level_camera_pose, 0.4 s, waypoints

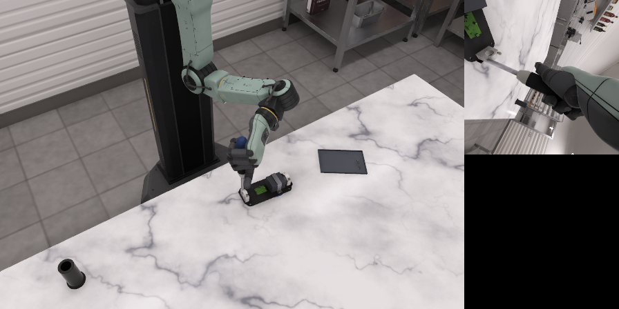R -32 827 666, -92 35 -19, 21 3 -98, 0, tips 80 114 95, 28 38 83, 6 37 69, -16 38 60. Camera 996, 0 76 65, 100 0 0
R492707416408535481521503402000t500500500i500500500m500500500r500500500

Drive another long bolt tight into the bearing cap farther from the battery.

R492708416408533481521503402000t499500501i500500495m500503500r500503498
